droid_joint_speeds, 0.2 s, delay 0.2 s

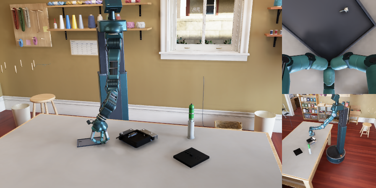R joints 15 36 50 -38 -70 -110, 567 -199 769, 0 -1 -100, -21 98 0, 7, tips 0 -12 136, 10 6 136, -10 6 137. Torso joints 668. Base. Camera 2050 -327 1548, -92 24 -30, 26 96 -3

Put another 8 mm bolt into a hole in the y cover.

[0.01, 0.01, -0.06, -0.01, 0.04, 0.02, 0.95, 0.000, 0.000, 0.000, 0.000, 0.000, 0.000, 0.000, 0.000, 0.000, 0.000, 0.000, 0.000, 0.00]
